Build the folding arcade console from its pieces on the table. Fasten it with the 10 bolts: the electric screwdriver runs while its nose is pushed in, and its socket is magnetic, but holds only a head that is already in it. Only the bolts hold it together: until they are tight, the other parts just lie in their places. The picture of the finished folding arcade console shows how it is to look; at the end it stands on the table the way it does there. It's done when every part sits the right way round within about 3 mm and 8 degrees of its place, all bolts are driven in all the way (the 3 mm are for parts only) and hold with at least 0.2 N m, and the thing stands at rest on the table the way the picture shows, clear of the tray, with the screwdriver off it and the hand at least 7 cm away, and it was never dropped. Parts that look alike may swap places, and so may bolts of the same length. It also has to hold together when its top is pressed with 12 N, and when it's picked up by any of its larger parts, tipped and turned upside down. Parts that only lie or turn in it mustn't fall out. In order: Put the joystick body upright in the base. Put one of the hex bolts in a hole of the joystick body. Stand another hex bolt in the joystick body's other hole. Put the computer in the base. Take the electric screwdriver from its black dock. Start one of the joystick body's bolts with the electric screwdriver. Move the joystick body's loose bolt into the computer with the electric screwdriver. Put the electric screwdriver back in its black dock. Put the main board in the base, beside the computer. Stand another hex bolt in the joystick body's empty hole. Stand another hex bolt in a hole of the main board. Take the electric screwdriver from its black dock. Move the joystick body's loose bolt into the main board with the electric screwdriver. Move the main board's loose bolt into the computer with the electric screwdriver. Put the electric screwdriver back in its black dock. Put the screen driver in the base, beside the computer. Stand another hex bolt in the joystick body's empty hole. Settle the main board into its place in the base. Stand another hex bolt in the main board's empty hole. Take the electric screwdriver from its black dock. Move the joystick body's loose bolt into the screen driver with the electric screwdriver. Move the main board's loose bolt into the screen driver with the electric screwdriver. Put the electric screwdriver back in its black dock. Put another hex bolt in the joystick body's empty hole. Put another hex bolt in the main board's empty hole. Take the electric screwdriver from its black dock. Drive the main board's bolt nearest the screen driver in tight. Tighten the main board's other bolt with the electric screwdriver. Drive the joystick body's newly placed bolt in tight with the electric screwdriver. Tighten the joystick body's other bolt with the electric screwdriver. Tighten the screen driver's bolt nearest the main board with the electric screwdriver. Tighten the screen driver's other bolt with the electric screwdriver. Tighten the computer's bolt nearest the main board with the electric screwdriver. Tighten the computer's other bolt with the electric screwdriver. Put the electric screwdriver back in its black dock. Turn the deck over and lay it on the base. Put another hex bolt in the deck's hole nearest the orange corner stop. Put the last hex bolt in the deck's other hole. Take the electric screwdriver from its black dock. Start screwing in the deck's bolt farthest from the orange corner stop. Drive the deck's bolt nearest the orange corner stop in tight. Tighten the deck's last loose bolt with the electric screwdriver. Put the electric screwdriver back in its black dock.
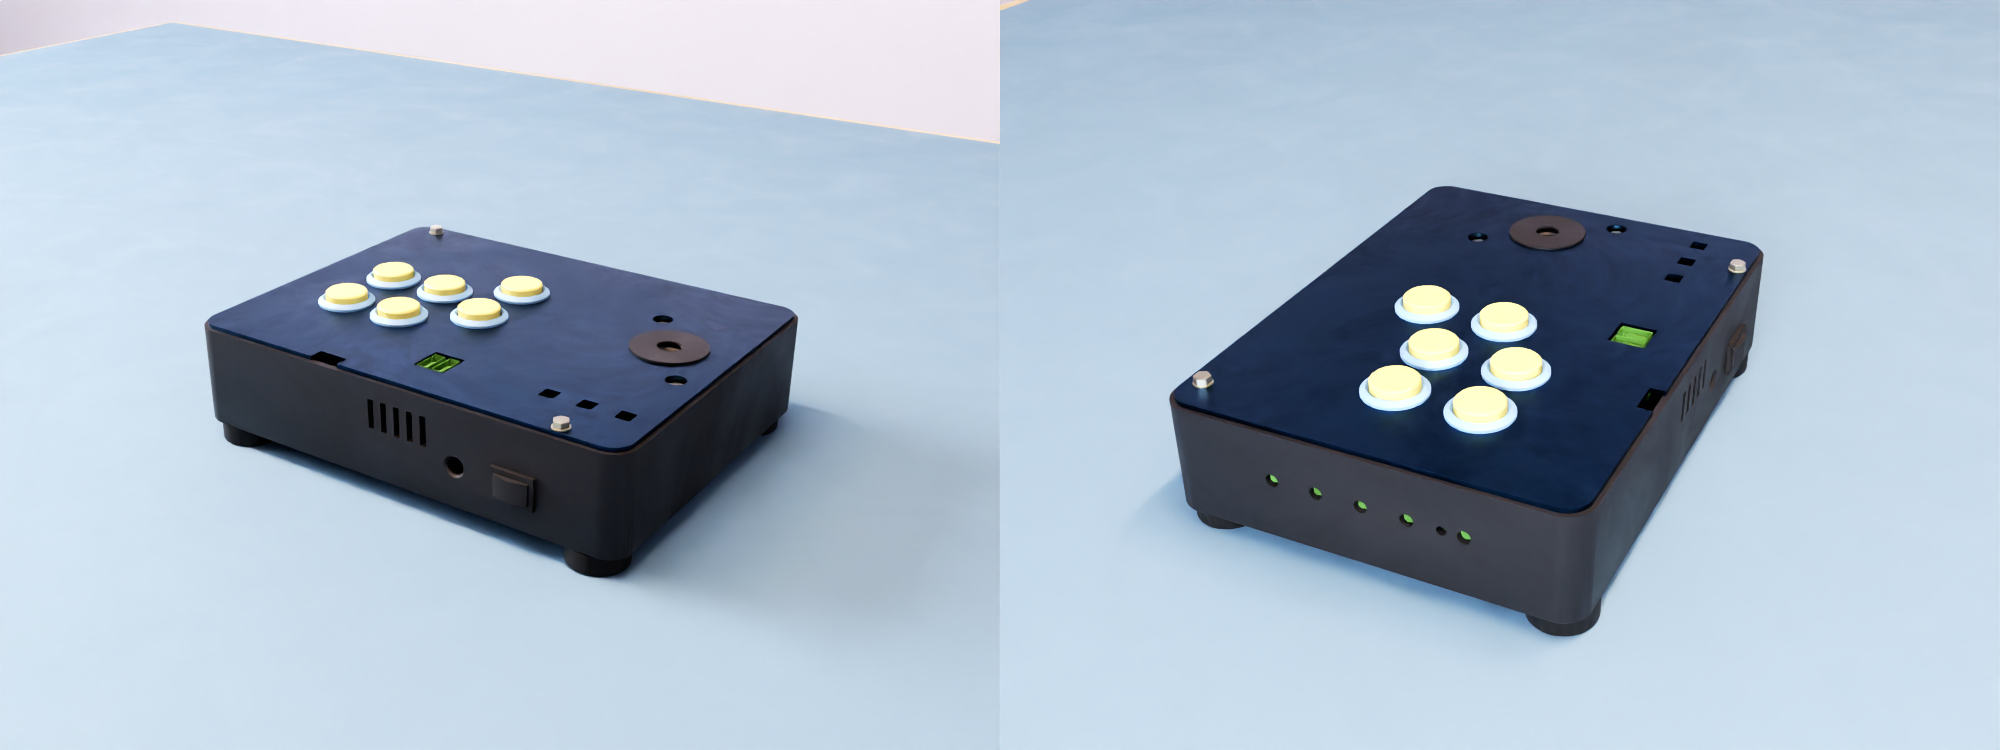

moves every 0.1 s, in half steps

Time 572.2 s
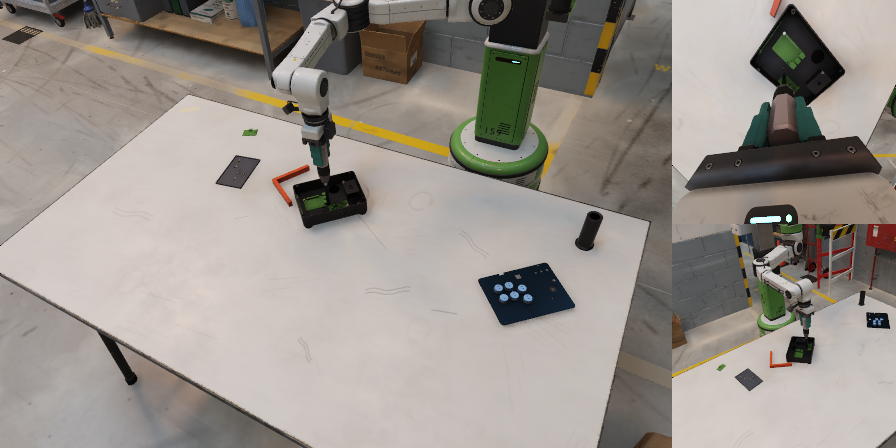C546 R472730530500600500533500594033e498662608

R501496497500440500500
R500496500500458500500
R501496502
hold
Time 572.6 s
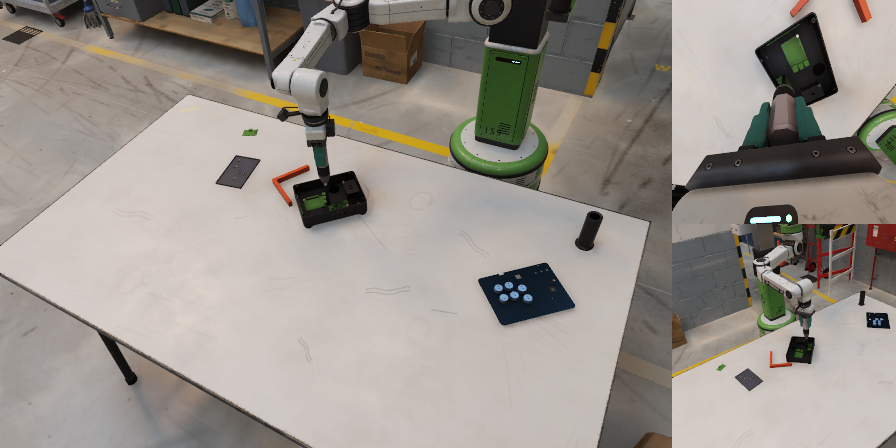C546 R472730530500600500504500600033e498662607

hold
R503496501500500500500
hold
hold
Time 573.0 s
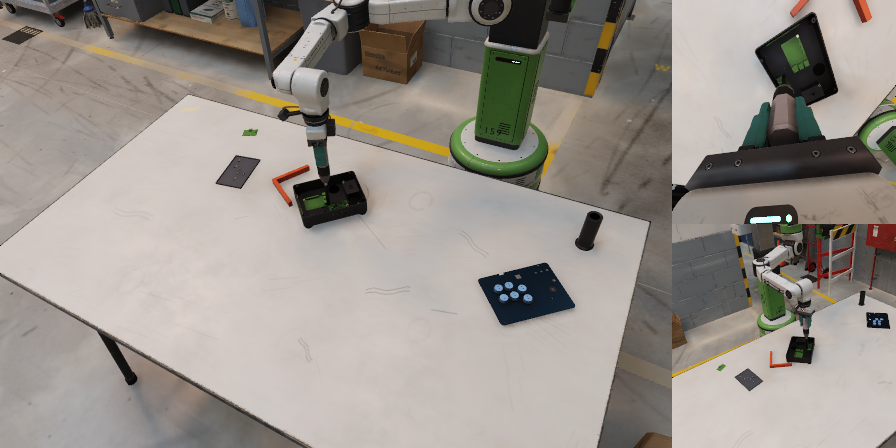C546 R472729530500600500504500600033e498662608

hold
hold
hold
hold
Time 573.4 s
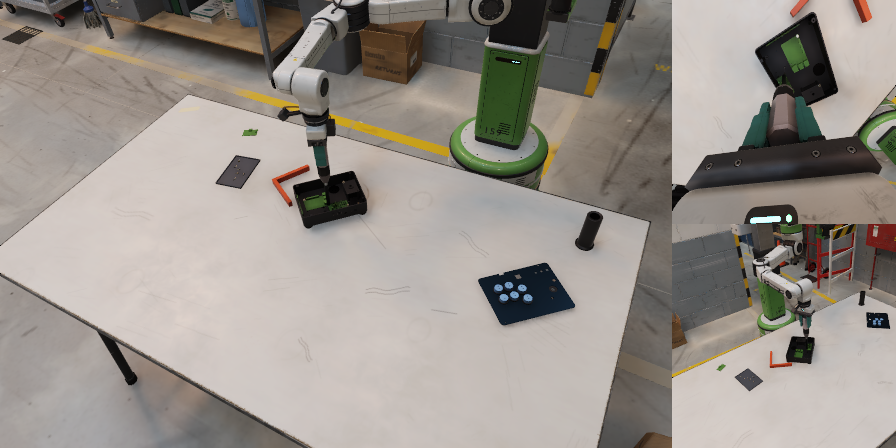C546 R472730530500600500504500600033e498662608

hold
R501496502
hold
hold
hold
